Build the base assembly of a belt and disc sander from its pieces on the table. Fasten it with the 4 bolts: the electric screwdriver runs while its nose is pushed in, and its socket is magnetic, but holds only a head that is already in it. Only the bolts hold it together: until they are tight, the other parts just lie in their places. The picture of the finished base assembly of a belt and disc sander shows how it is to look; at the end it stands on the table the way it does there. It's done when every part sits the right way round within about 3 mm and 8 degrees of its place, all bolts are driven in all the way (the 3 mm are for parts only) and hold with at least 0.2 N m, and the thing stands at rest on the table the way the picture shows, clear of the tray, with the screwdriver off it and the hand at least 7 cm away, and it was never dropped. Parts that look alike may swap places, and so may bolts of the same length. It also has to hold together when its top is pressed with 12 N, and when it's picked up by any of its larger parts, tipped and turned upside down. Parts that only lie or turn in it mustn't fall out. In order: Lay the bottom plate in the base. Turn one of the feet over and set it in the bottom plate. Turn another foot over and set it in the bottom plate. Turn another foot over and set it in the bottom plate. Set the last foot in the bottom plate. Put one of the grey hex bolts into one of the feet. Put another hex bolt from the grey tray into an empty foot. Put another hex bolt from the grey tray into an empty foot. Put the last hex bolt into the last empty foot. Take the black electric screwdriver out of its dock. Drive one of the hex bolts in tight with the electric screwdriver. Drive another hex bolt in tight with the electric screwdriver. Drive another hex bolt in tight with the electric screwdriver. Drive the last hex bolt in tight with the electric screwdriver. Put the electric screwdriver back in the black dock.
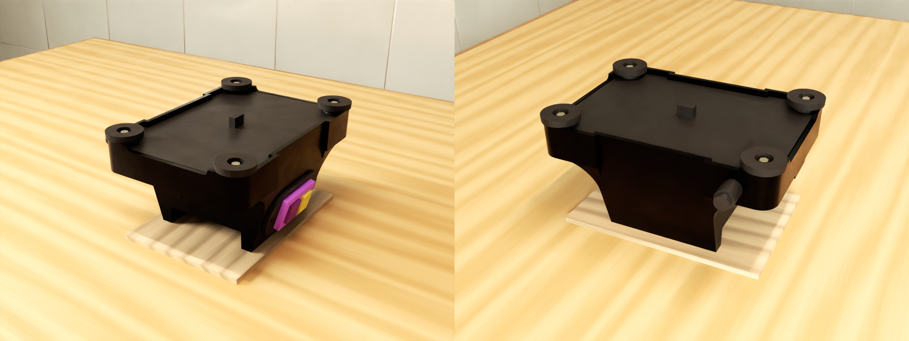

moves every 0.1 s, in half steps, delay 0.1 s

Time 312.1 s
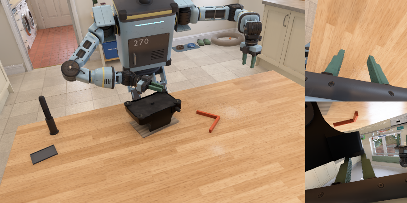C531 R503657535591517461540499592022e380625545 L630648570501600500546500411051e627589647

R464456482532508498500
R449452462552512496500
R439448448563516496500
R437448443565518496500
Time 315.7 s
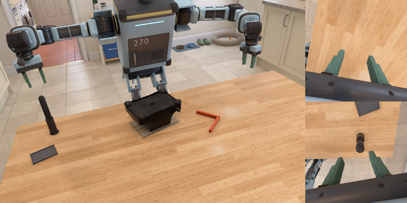C531 R355622499505600498409504459056e345584575 L630648570501600500546500411051e627589647

R496536501503512505500
R500518500
hold
R500500500
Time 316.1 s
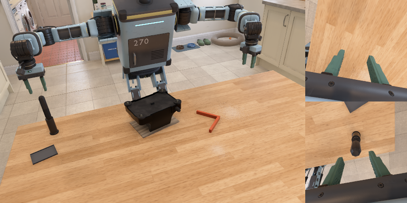C531 R353630499500600500404500471056e345585575 L630648570501600500546500411051e627589647

hold
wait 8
R500504500500500500490
R502514501500498500500
R502530501
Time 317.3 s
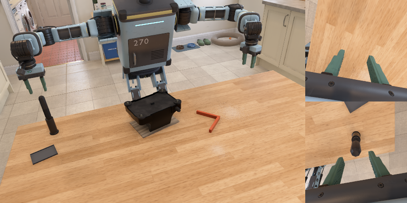C531 R353630499500600500404500471047e345585575 L630648570501600500546500411051e627589647

R500548500500496500500
R499562502500494500500
R501566503500494500500
R502564501500494500500
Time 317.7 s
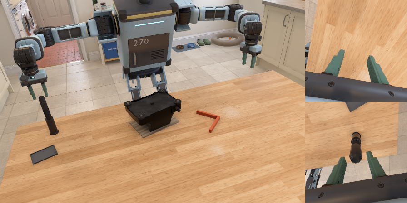C531 R353639499500600500405500468046e345586576 L630648570501600500546500411051e627589647

R500554500
R500542500
R500530500
R500518500
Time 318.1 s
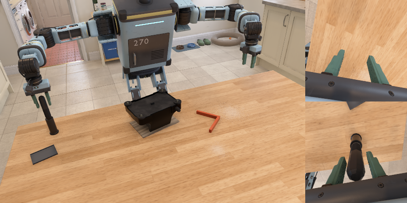C531 R353651499500600501406500466046e345586575 L630648570501600500546500411051e627589647

hold
hold
R500500500500500500460
R500500500500500500460
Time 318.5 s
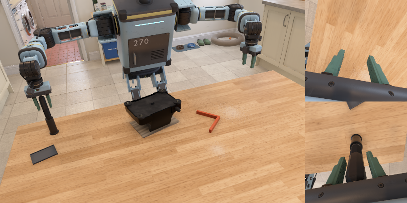C531 R353654499500600501406500466046e345587575 L630648570501600500546500411051e627589647

R500500500500500500460
hold
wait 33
R500498500
R500486500
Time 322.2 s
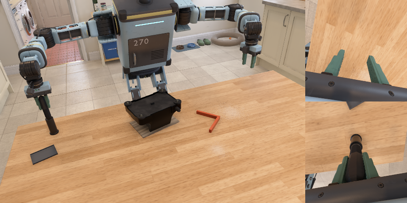C531 R353654499500600500406500466029e345587575 L630648570501600500546500411051e627589647

R502466501
R503438499
R503420499
R502406501
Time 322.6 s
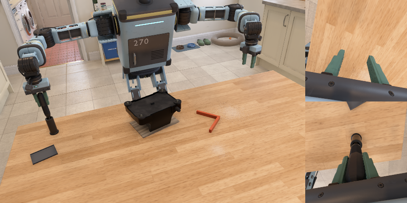C531 R353647499500600501406500466029e345586576 L630648570501600500546500411051e627589647

R504398501500498500500
R518398502500492500500
R537404502500484500500
R565424503500480500500
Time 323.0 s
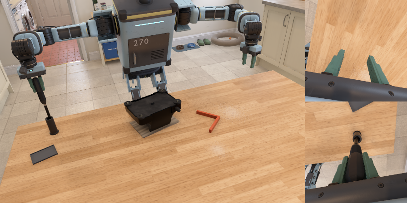C531 R355626500500600500407501463029e345584575 L630648570501600500546500411051e627589647

R585446505500480500500
R599466508500482500500
R606480512500482500500
R608490511500480500500e513480473
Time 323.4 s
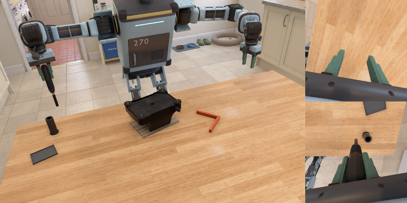C531 R372614501500600500413500450029e347581570 L630648570501600500546500411051e627589647

R607496508501480498500
R609500507501482498500
R611506510500482500500e527478456
R611500508500480500500 Le502508501
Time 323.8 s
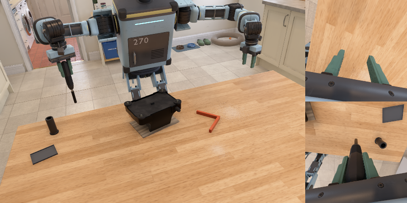C531 R395613503500600500421500439029e351578563 L630648570501600500546500411051e627588647

R607498508501480498500e537470451
R604504512501480498500 Le500510500
R604488510497480497500e544458456
R602514515504482501500
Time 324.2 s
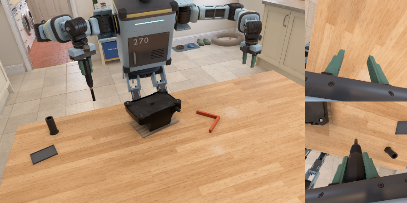C531 R418611505501600499431500427029e359572553 L630646570501600499546498411051e627587647

R607490508498482499500
R604508512500482500500e566478448
R599502508498482499500 Le502508501
R585502505499484497500e561480462
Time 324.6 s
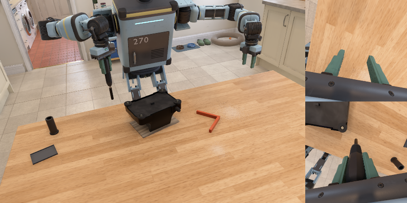C531 R441614508500600500442500419029e372567541 L630648570501600500546500411051e627588647

R568514506502488501500 Le502512501
R544500500497492497500e532482485
R518528504
R506506500
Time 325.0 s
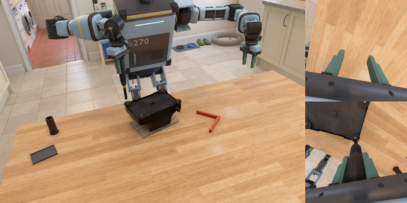C531 R456617509500600501450500414029e383566534 L630648571501600501546500411051e627589647

hold
hold
hold
hold
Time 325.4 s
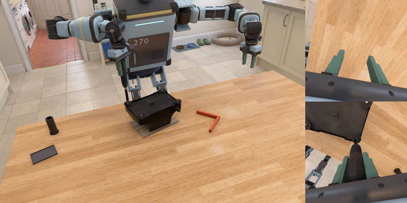C531 R456618509501600500450500413029e383565534 L630648570501600500546500411051e627588647

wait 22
R500500500
R499504497
R499508497
R499510497
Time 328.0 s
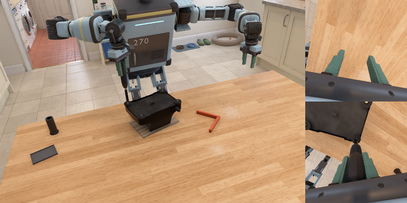C531 R456619509501600500450500413029e383566534 L630648570501600500546500411051e627588647

R500510500
R499510502
R499510502
R500512500
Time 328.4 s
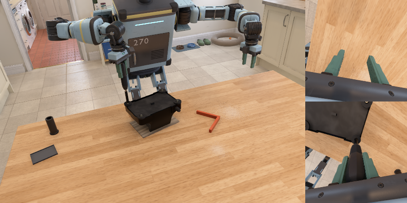C531 R456621509501600500450501413029e383567534 L630648570501600500546500411051e627588647

hold
hold
hold
hold
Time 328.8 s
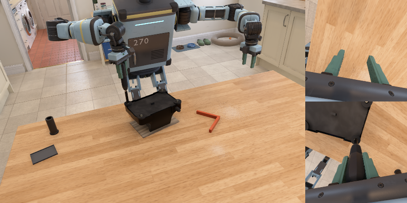C531 R456622509501600500450500413029e383567534 L630648570501600500546500411051e627588647

R498508499
hold
hold
R500506500
